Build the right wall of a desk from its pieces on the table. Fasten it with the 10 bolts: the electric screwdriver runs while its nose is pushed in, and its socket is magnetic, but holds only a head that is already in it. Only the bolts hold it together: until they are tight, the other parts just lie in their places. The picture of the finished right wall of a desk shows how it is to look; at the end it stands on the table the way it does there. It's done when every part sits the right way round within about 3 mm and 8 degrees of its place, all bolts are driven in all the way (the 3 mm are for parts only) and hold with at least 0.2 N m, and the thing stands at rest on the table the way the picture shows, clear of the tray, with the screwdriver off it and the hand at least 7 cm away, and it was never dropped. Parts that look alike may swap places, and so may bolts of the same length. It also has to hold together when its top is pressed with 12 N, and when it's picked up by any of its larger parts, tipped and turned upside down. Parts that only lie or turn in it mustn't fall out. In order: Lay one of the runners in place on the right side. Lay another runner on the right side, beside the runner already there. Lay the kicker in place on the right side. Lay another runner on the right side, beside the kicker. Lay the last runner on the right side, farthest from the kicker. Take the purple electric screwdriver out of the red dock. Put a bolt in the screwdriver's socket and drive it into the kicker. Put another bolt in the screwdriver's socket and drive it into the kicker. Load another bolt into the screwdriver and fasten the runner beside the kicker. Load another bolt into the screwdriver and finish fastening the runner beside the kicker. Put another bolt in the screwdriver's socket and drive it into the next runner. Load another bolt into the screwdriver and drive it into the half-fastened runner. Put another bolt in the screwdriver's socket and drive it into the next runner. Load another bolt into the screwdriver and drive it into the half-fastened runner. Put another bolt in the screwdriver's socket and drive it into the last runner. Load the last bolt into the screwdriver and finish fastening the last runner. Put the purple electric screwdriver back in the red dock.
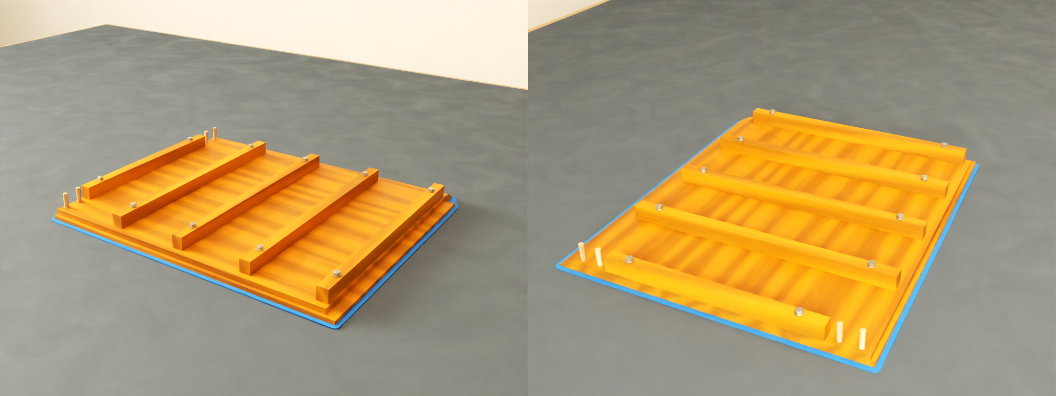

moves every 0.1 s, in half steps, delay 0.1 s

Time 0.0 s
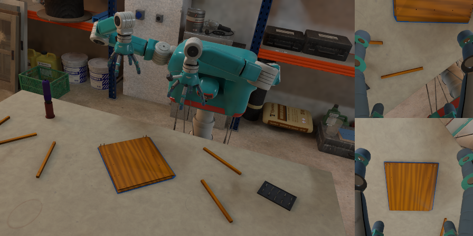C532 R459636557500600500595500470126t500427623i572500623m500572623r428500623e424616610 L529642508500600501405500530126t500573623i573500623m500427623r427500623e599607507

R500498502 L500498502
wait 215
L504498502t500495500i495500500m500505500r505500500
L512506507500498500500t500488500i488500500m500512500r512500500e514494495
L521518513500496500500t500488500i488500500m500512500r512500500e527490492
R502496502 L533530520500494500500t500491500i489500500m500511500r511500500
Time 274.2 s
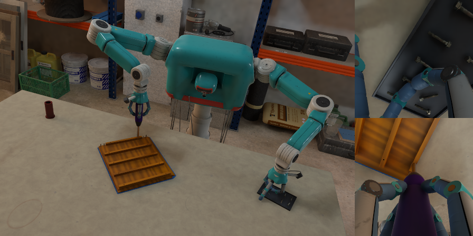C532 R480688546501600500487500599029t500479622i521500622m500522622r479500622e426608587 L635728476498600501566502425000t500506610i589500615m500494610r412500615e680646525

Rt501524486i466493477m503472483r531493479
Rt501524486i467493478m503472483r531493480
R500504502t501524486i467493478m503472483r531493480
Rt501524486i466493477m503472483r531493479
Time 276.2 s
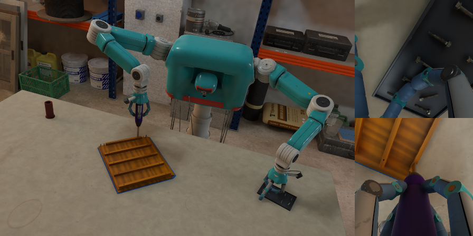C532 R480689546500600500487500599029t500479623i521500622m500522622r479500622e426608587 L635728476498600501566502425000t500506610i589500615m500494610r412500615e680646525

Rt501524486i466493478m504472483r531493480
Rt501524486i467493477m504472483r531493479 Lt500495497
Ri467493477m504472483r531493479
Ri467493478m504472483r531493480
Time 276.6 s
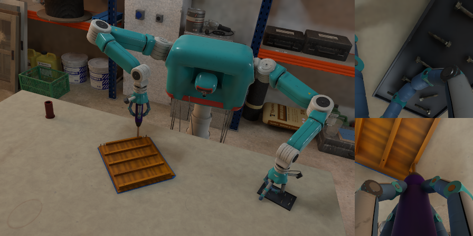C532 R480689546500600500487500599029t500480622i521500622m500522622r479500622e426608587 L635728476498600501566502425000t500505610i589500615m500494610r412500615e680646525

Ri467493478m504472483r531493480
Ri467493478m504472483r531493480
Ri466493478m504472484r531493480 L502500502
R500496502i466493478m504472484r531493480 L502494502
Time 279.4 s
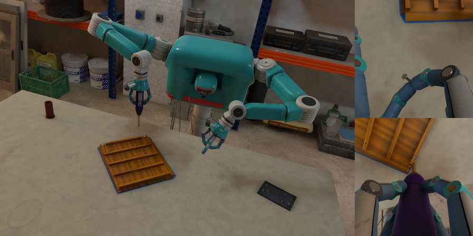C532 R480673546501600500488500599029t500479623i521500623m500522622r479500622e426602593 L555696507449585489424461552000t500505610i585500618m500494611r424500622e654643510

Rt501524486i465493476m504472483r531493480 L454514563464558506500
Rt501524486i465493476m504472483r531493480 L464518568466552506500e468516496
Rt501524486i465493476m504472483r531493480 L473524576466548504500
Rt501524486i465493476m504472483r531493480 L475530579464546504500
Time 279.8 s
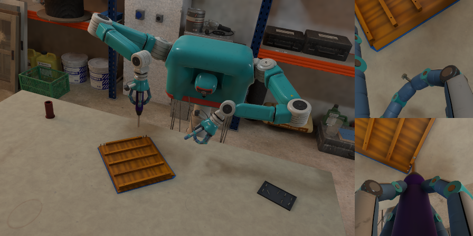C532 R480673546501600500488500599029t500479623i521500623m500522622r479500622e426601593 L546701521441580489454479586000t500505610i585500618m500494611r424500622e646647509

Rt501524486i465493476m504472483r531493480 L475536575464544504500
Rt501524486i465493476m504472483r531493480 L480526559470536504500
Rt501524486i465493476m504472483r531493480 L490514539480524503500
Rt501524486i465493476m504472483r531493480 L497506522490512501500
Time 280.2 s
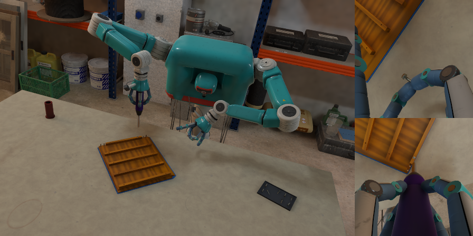C532 R480673546501600500488500599029t500479623i521500623m500522622r479500622e426601593 L541707534436576488479499598000t500505610i585500618m500494611r424500622e640654510

Rt501524486i465493476m504472483r531493480
Rt501524486i465493476m504472483r531493480
Rt501524486i465493476m504472483r531493480
Rt501524486i465493476m504472483r531493480
Rt501524486i465493476m504472483r531493480 L500496500
Rt501524486i465493476m504472483r531493480
Rt501524486i465493475m504472483r531493480
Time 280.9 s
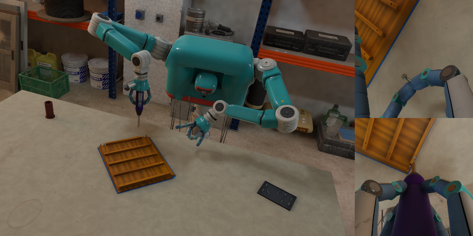C532 R480673546501600500488500599029t500479623i521500623m500522622r479500622e426601593 L541707535436576488481500598000t500505610i585500618m500494611r424500622e640654510

Rt501524486i465493475m504472483r531493480
Rt501524486i465493476m504472483r531493480
Rt501524486i465493476m504472483r531493480
Rt501524486i465493476m504472483r531493480
Rt501524486i465493475m504472483r531493480
Rt501524486i465493475m504472483r531493480
Rt501524486i465493476m504472483r531493480
Rt501524486i465493476m504472483r531493480
Rt501524486i465493475m504472483r531493480
Rt501524486i465493475m504472483r531493480
R504496496502500498500t501524486i465493476m504472483r531493480
R507496486504500492500t501524486i465493476m504472483r531493480
R514498473511500483500t501524486i465493475m504472483r531493480
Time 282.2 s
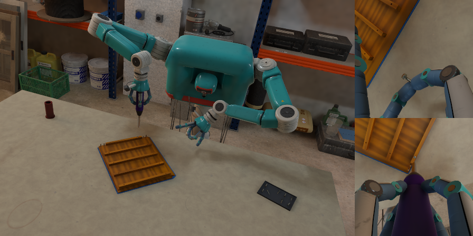C532 R480673545503600502488498599029t500479623i521500623m500522622r479500622e427602591 L541707535436576488481500598000t500505610i585500618m500494611r424500622e640654510

R521502457518500471500t501524486i465493475m504472483r531493480
R527506446522500463500t501524486i465493475m504472483r531493480
R530508438524500461500t501524486i465493476m504472483r531493480e518528437
R532508434525500459500t501524486i465493475m504472483r531493480
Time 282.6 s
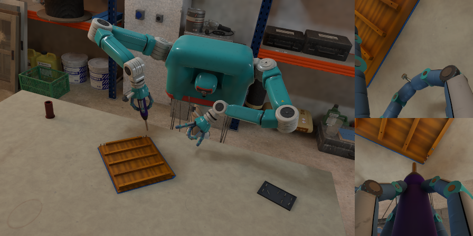C532 R486675534527594518486485598029t500479623i521500623m500522622r479500622e429607581 L541707535436576488481500598000t500505610i585500618m500494611r424500622e640654510

R534508432525500459500t501524486i465493475m504472483r531493480
R534510436525500459500t501524486i465493476m504472483r531493480
R534510440525500459500t501524486i465493476m504472483r531493480
R532512442525500459500t501524486i465493476m504472483r531493480
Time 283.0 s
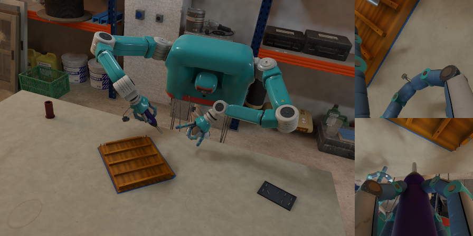C532 R495678520554576535479472594029t500479623i521500623m500522622r479500622e436619565 L541708535436576488481500598000t500505610i585500618m500494611r424500622e640654510

R532512440524502461500t501524486i465493476m504472483r531493480
R533512450522502465500t501524486i465493476m504472483r531493480
R534512466520500469500i465493476m504472483r531493480
R529512492513500479500i465493476m504472483r531493480
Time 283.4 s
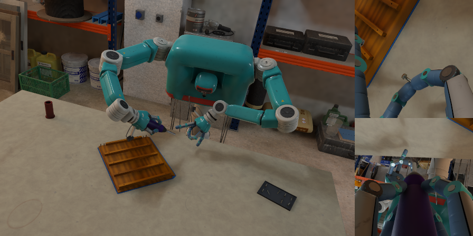C532 R502681510571552547470463588029t500479623i521500623m500522622r479500622e448634553 L541707535436576488481500598000t500505610i585500618m500494611r424500622e640654510

R523512515t501524486i465493476m504472483r531493480
R516506525500502498500i466493476m504472483r531493480
R511504523i466493476m504472483r531493480
R505500514i465493476m504472483r531493480
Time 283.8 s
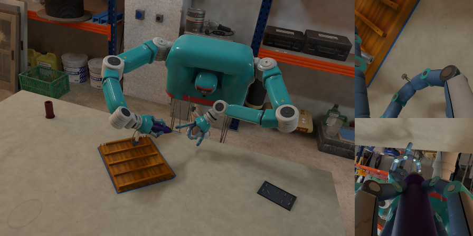C532 R506684513574548548469462587029t500479623i521500623m500522622r479500622e447637554 L541707535436576488481500598000t500505610i585500618m500494611r424500622e640654510

R502498506t501524487i465493476m504472483r531493480
Ri465493476m504472483r531493480
Rt501524486i466493476m504472483r531493480
Rt501525485i466493476m504472483r531493480
Rt501525485i465493476m504472483r531493480
Ri465493475m504472483r531493480
Rt501524486i465493476m504472483r531493480
Rt501524486i466493476m504472483r531493480
Ri466493476m504472483r531493480
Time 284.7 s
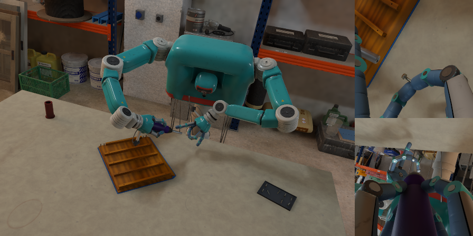C532 R506684514574548547469462587029t500479623i521500623m500522622r479500622e446637555 L541707535436576488481500598000t500505610i585500618m500494611r424500622e640654510

Rt501525485i465493476m504472483r531493480
Rt501525485i465493475m504472483r531493480
Rt501524486i465493476m504472484r531493481
Rt501524486i466493476m504472483r531493480
Rt501525485i466493476m504472483r531493480
Rt501525485i465493475m504472483r531493480
Rt501525485i465493475m504472483r531493480
Rt501524486i465493476m504472484r531493481
Rt501524486i466493476m504472483r531493480
Rt501525485i465493476m504472483r531493480
Rt501525485i465493475m504472483r531493480
Rt501525486i465493476m504472484r531493481
Rt501524486i465493476m504472484r531493481
Rt501524486i465493476m504472484r531493481
R502494504t501525485i465493475m504472483r531493480
R506492506496498500500t501525485i465493475m504472483r531493480
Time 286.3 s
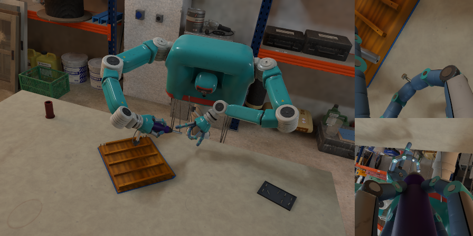C532 R507684514574548547469462587029t500479623i521500623m500522622r479500622e446637555 L541707535436576488481500598000t500505610i585500618m500494611r424500622e640654510

R509490509490496501500t501525485i465493475m504472483r531493480
R515488513482494503500t501524486i465493476m504472483r531493480
R519484519478494505500t501524486i465493476m504472483r531493480
R521482519476494505500t501525485i465493475m504472483r531493480
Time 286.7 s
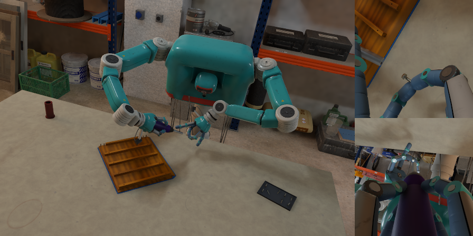C532 R509683516572553545466470589029t500479623i521500623m500522622r479500622e443633557 L541707535436576488481500598000t500505610i585500618m500494611r424500622e640654510

R519484519476492505500t501525485i465493475m504472483r531493480e485470513
R519484519476492503500t501525485i465493475m504472483r530493480
R517484519480494503500t501524486i465493476m504472484r531493481
R513486515486496503500t501524486i465493476m504472484r531493481
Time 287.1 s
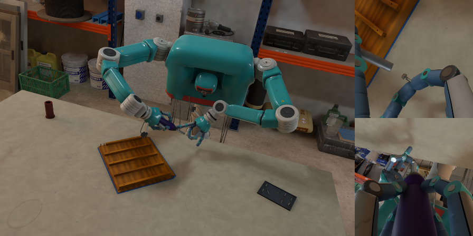C532 R513681520568563538462485591029t500479623i521500623m500522622r479500622e440628560 L541708535436576488481500598000t500505610i585500618m500494611r424500622e640654510

R509494509492498502500t501525485i465493475m504472483r531493480
R506498504t501525485i465493475m504472483r530493480 L502496502
R502498504t501525485i465493475m504472483r530493480
Rt501525485i465493475m504472483r530493480 Lt500497497
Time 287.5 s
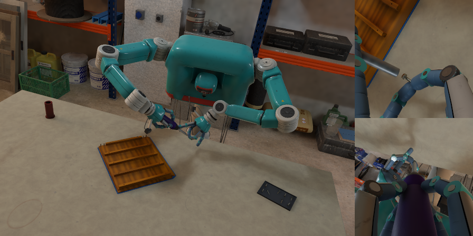C532 R515680521566566536461490592029t500479623i521500623m500522622r479500622e440627560 L541707535436576488481500598000t500505610i585500618m500494611r424500622e640654510

Rt501525485i465493475m504472483r530493480
Rt501525485i465493475m504472483r530493480
Rt501525485i465493475m504472483r530493480
Ri465493476m504472484r530493481 Lt500496497
Ri465493476m504472484r530493481
Rt501525485i465493475m504472483r530493480
Rt501525485i465493475m504472483r530493480
Rt501525485i465493475m504472483r530493480
Rt501525485i465493475m504472483r530493480
Ri465493476m504472484r530493481
Ri465493476m504472484r530493481
Rt501525485i465493475m504472483r530493480
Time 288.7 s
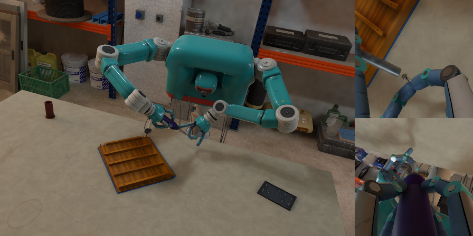C532 R515680521567565536461489592029t500479623i521500623m500522622r479500622e440627560 L541707535436576488481500598000t500505610i585500618m500494611r424500622e640654510

Rt501525485i465493475m504472483r530493480
Rt501525485i465493475m504472483r530493480
R502496502t501525485i465493475m504472483r530493480
R504498502i465493476m504472484r530493481
R506500504i465493476m504472484r530493481
R504500504t501525485i465493475m504472483r530493480
R504498504t501525485i465493475m504472483r530493480
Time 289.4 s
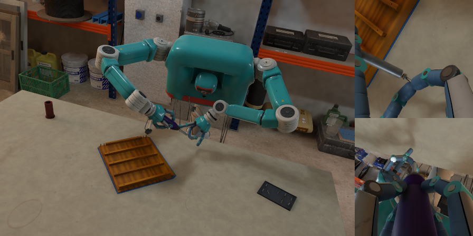C532 R516681521567565536461489592029t500479623i521500623m500522622r479500622e440628560 L541707535436576488481500598000t500505610i585500618m500494611r424500622e640654510

Rt501525485i465493475m504472483r530493480
R502496502496494498500t501525485i465493475m504472483r530493480
R500496500486486493500t501524486i465493476m504472484r530493481
R500496500490492495500t501524486i465493476m504472484r530493481
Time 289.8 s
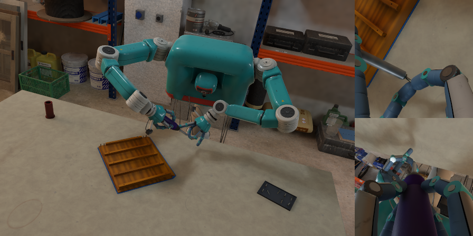C532 R516682522566565536458492591029t500479623i521500623m500522622r479500622e440629560 L541707535436576488481500598000t500505610i585500618m500494611r424500622e640654510

R500496502510510505500t501525485i465494475m504472483r530493481
R502496502519520511500t501526484i465494475m504472483r530493481
R502496502519518511500t501525485i465494475m504472483r530493481
R502494502508508504500t501524486i465494475m504472483r530493481
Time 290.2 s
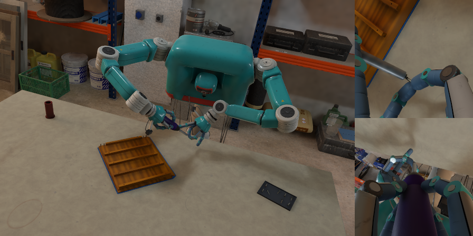C532 R516682521566566536465485592029t500480623i521500623m500522622r479500622e440628560 L541707535436576488481500598000t500505610i585500618m500494611r424500622e640654510

R502494504492492498500t501524486i465494475m504472483r530493481
R502496504486488493500t501525485i465493476m504472483r530493481
R502496502492492496500t501525485i465494475m504472483r530493481
Rt501525485i465494475m504472483r530493481
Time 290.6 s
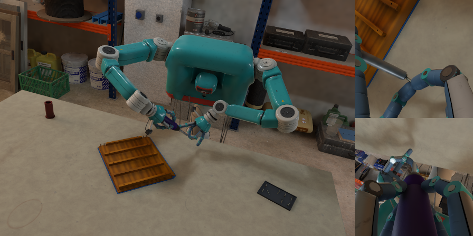C532 R516682522567565536462489592029t500480623i521500623m500522622r479500622e440628560 L541707535436576488481500598000t500505610i585500618m500494611r424500622e640654510

Rt501524486i465494475m504472483r530493481
Rt501524486i465494475m505472483r530493481
Rt501525485i465494475m505472483r530493481
Rt501525485i465494475m505472483r530493481
Rt501525485i465494475m505472483r530493481
Rt501524486i465494475m505472483r530493481
Rt501524486i465494475m505472483r530493481
Rt501525485i465494475m505472483r530493481
Rt501525485i465494475m505472483r530493481
Rt501525485i465494475m505472483r530493481
Rt501524486i465494475m505472483r530493481
Rt501524486i465494475m505472483r530493481
Rt501525485i465494475m505472483r530493481
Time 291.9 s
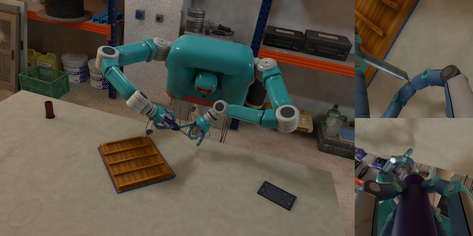C532 R516682522566566536461489591029t500479623i521500623m500522622r479500622e440628560 L541707535436576488481500598000t500505610i585500618m500494611r424500622e640654510

Rt501525485i465494475m505472483r530493481
Rt501525485i465494475m505472483r530493481
Rt501524486i465494475m505472483r530493481
Rt501524486i465494475m505472483r530493481
Rt501525485i465494475m505472483r530493481
Rt501525485i465494475m505472483r530493481 Lm500507495
Rt501525485i465494475m505472483r530493481
Rt501524485i465494475m505472483r530493481
Rt501524486i465494475m505472483r530493481
Rt501524486i465494475m505472483r530493481
Rt501524486i465494475m505472483r530493481
Rt501524486i465494475m505472483r530493481
Rt501524486i465494475m505472483r530493481
Rt501524486i465494475m505472483r530493481
Rt501524486i465494475m505472483r530493481
Rt501524486i465494475m505472483r530493481
Rt501524486i465494475m505472483r530493481
Rt501524486i465494475m505472483r530493481
Rt501524486i465494475m505472483r530493481
Rt501524486i465494475m505472483r530493481
Rt501524486i465494475m505472483r530493481
Rt501524486i465494475m505472483r530493481
Rt501524486i465494475m505472483r530493481
Rt501524486i465494475m505472483r530493481
Rt501524486i465494475m505472483r530493481
Rt501524486i465494475m505472483r530493481
Rt501524486i465494475m505472483r530493481
Rt501524486i465494475m505472483r530493481
Rt501524486i465494475m505472483r530493481 L500498502t500497498m500505496
Rt501524486i465494475m505472483r530493481 Lt500499499m500501499
Rt501524486i465494475m505472483r530493481 Lt500501500m500499500
Rt501524486i465494475m505472483r530493481 Lt500503500m500497500
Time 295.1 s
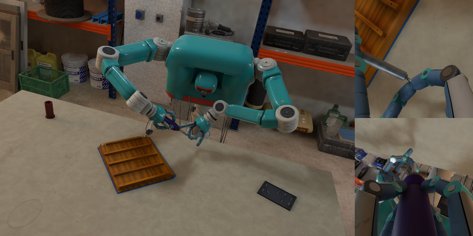C532 R516682522566566536461489591029t500480623i521500623m500522622r479500622e440628560 L541708535436576488481500598000t500505611i585500618m500494611r424500622e640654510

Rt501524486i465494475m505472483r530493481 Lt500504500m500496500
Rt501524486i465494475m505472483r530493481 Lt500505500i501500500m500495500r499500499
Rt501524486i465494475m505472483r530493481 Lt500505500i505500496m500496500r490500495
Rt501524486i465494475m505472483r530493481 Li505500497r486500492
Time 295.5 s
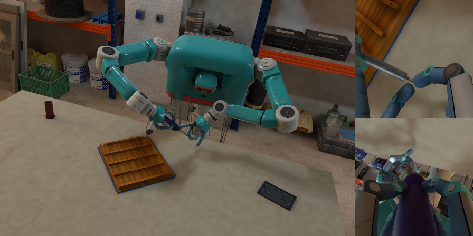C532 R516682522566566536461489591029t500480623i521500623m500522622r479500622e440628560 L541708535436576488481500598007t500510611i585500618m500490611r424500621e640654510

R500494502i465494475m505472483r530493481 Li509500493r488500493
Rt501524486i465494475m505472483r530493481 Lr490500493
Rt501524486i465494475m505472483r530493481 Li507500494m500499500r492500494
R496490500t501524486i465494475m505472483r530493481 Lr494500495
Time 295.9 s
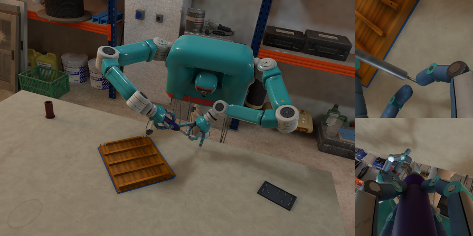C532 R516682522566566536461489591029t500480623i521500623m500522622r479500622e440628560 L541708535436576488481500598011t500513611i593500612m500488611r409500613e640654510

R492486496t501524486i465494475m505472483r530493481
R485478491t501524485i465494475m505472483r530493481 Lr498500498
R477472485t501524486i465494475m505472483r530493481
R476468466t501524486i465494475m505472483r530493481
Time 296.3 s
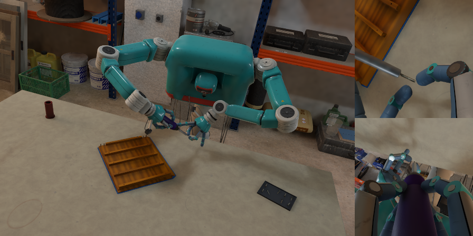C532 R514679520566566536461489591029t500480623i521500623m500522622r479500622e440627560 L541708535436576488481500598012t500513611i596500609m500487611r404500609e640654510

R475470456500500502500t501524486i465494475m505472483r530493481
R460474471495502512500t501524486i465494475m505472483r530493481 L502498502
R440480494493506522500t501524485i465494475m505472483r530493481 L508502502500498500500
R421486517490508529500t501524485i465494475m505472483r530493481e469452540 L520506507504494500500t500498499i499500501m500503498r501500501
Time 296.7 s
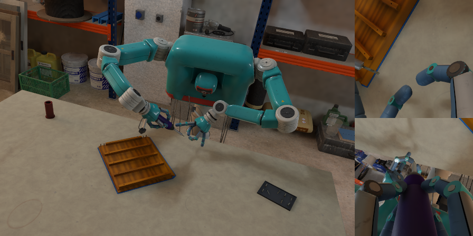C532 R506675513563570534463489592029t500480623i521500623m500522622r479500622e440623560 L542708535436576488481500598012t500513611i596500609m500487611r404500608e640655510

R414492531488506535500t501524486i465494475m505472483r530493481 L534506506512486499500t500496497i495500504m500507496r503500503
R410492534486508535500t501524486i465494475m505472483r530493481 L545488487528466498500t500496497m500507496r505500504e548496509
R406492536486508535500t501524486i465494475m505472483r530493481 L550466471544446499500t500497498i495500504r505500504
R406494536486508535500t501524486i465494475m505472483r530493481 L550456465548440499500t500498500i495500504m500503499r505500504
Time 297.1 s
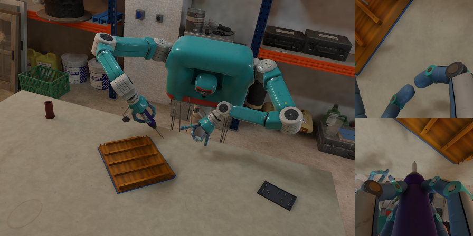C532 R486674518545586523471489595029t500480623i521500623m500522622r479500622e432612573 L549707533439578488463485592002t500509608i592500612m500493607r407500611e650655512

R410496534488510535500t501524486i465494475m505472483r530493481 L548458465546440497500t500502503i505500496m500495504r496500496
R410492534486510535500t501524486i465494475m505472483r530493482 L544460463542438497500e542476507
R412492537486510533500t501524486i465494475m505472483r530493482 L542468465540438496500
R410494536484510533500t501524486i465494475m505472483r530493482 L548474463540432496500r498500499
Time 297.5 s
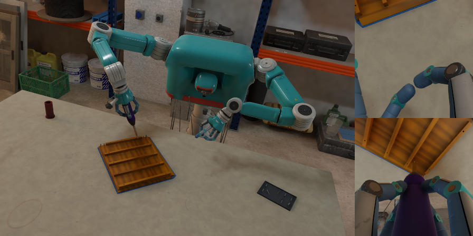C532 R465674525521597511481494598029t500480623i521500623m500522622r479500622e426607587 L560699525446583488427460555007t500510611i595500610m500490610r406500610e660650514

R418500533484508533500t501524486i464494474m505472483r530493481 L553478459542428497500r500500501
R440512524489506523500t501524486i464494474m505472483r530493481 L555482455544424497500r500500501e541482515
R465520514493504514500t501524486i465494475m505472483r530493482 L555486455544422497500r499500500
R484518507t501524486i465494475m505472483r530493482 L555490455542422495500
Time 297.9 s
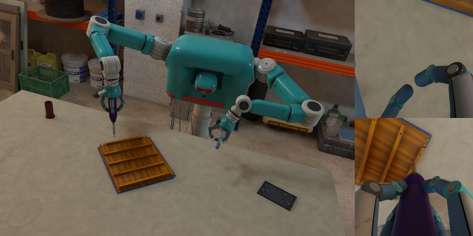C532 R450677531502600500487500599029t500480623i521500623m500522622r479500622e423607597 L571696516454588489412453495008t500511611i596500609m500489611r404500609e669647518

R496512502t501524486i464494474m505472483r530493481 L557492457542422495500
R502504500t501524486i464494474m505472483r530493481 L555494459540422496500
R502500500t501524486i464494474m505472483r530493481 L555496457538418494500
R502496502t501524485i465494474m505472482r530493481 L555496457535418492500
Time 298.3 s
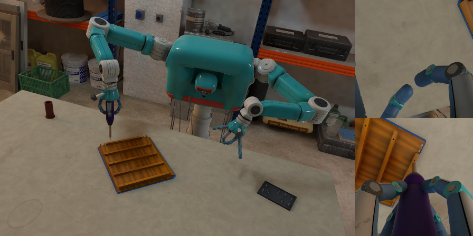C532 R448680531501600499487501599029t500480623i521500622m500522622r479500622e423608597 L584695507463592493433468433008t500511611i596500609m500489611r404500608e676646521

Rt501524486i465494475m505472483r530493482 L553496459531418492500e519484511
Rt501524486i465494475m505472483r530493481 L553500459526416494500
Rt501524486i465494475m505472483r530493481 L553502457522416493500
Rt501524486i465494475m505472483r530493481 L555504457521416491500
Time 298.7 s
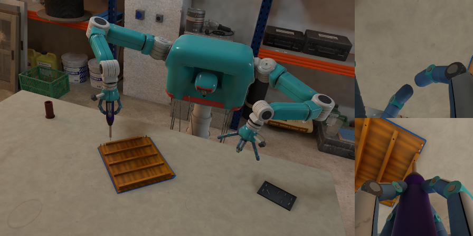C532 R448680531501600499487501599029t500480623i521500622m500522622r479500622e423607597 L596695497472596493486489402008t500511611i596500609m500489611r403500608e679643524

Rt501524486i465494475m505471483r530493481 L553504457521418491500
Rt501524486i465494475m505471483r530493481 L551510459520420493500
Rt501524486i465494475m505471483r530493481 L551514461518418493500
Rt501524486i465494475m505471483r530493481 L550516463517420491500
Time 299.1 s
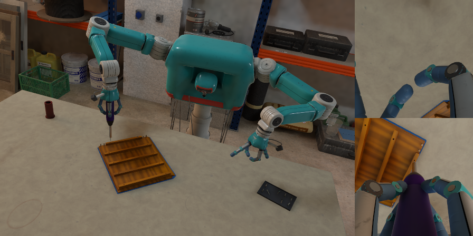C532 R448680531501600499487501599029t500480623i521500622m500522622r479500622e423607597 L607698488481598494546504411008t500511611i596500609m500489611r403500608e681643525

Rt501524486i465494475m505471483r530493481 L548518463515424491500
Rt501524486i465494475m505471483r530493481 L546522465512428493500e498500498
Rt501524486i465494475m505471483r530493481 L544526467510432493500
Rt501524486i465494475m505471483r530493481 L540528468509434491500
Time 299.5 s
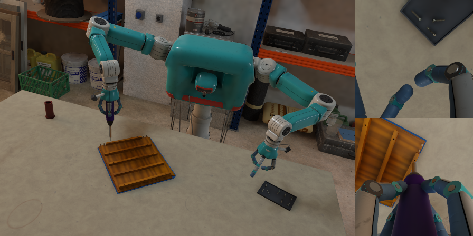C532 R448681531501600499487501599029t500480623i521500622m500522622r479500622e423608597 L618703480490599497587507451008t500511611i596500609m500489611r403500608e680644525

Rt501524486i465494475m505471483r530493481 L538532472507436490500
Rt501524486i465494475m505471483r530493481 L536534472504440492500
Rt501524486i465494475m505471483r530493481 L534534474502446492500
Rt501524486i465494475m505471483r530493481 L527538480502458494500
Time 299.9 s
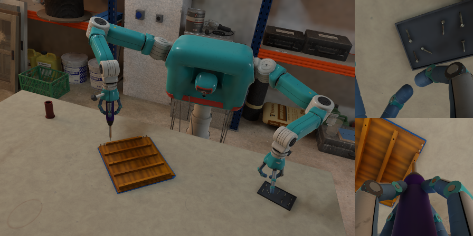C532 R448680531501600499487501599029t500480623i521500622m500522622r479500622e423608597 L626711473497600499600503496008t500511611i596500609m500489611r403500608e678647524

Rt501524486i465494475m505471483r530493481 L521540487500470496500
Rt501524486i465494475m505471483r530493481 L510532495500484498500
Rt501524486i465494475m505471483r530493481 L504520498
Rt501524486i465494475m505471483r530494481 L500508500
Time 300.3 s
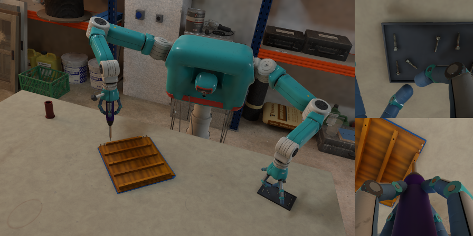C532 R448680531501600499487501599029t500480623i521500622m500522622r479500622e423608597 L630719470500600500599500515008t500511611i596500609m500489611r403500608e677651524

Rt501524486i465494475m505471483r530494481
Rt501524486i465494475m505471483r530494481
Rt501524486i465494475m505471483r530494481
Rt501524486i465494475m505471483r530494481
Rt501524486i465494475m505471483r530494481
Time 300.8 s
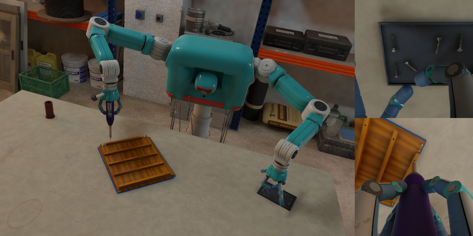C532 R448680531501600499487501599029t500480623i521500622m500522622r479500622e423608597 L629720470500600500599500514008t500511611i596500609m500489611r403500608e676651524

Rt501524486i465494475m505471483r530494481
Rt501524486i465494475m505471483r530494481
Rt501524486i465494475m505471483r530494481
Rt501524486i465494475m505471483r530494481
Rt501524486i465494475m505471483r530494481
Rt501524486i465494475m505471483r530494481
Rt501524486i465494475m505471483r530494481
Rt501524486i465494475m505471483r530494481
